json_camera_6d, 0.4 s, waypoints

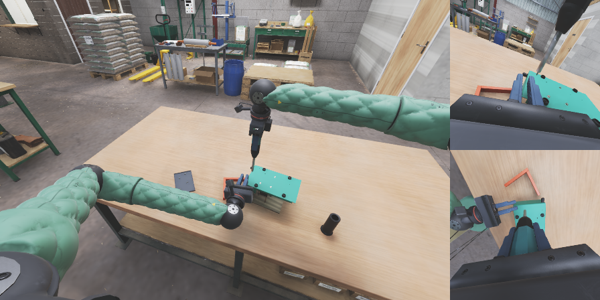R 122 -23 737, 0 77 63, 32 -60 73, 34. L 86 120 819, 31 -54 78, 94 9 -32, 11. Base. Camera 760, 0 -78 -63
{"right": {"position": [0.122, -0.023, 0.737], "rotation": [-0.947, -0.206, 0.247, 0.321, -0.600, 0.732], "gripper": 0.034}, "left": {"position": [0.086, 0.120, 0.819], "rotation": [-0.105, -0.840, -0.533, 0.943, 0.086, -0.320], "gripper": 0.011}, "base": [0.000, 0.000, 0.000]}

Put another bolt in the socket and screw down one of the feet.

{"right": {"position": [0.171, -0.016, 0.757], "rotation": [-0.944, -0.211, 0.253, 0.330, -0.598, 0.731], "gripper": 0.000}, "left": {"position": [0.025, 0.121, 0.850], "rotation": [-0.570, -0.817, -0.084, 0.769, -0.495, -0.404], "gripper": 0.011}, "base": [0.000, 0.000, 0.000]}
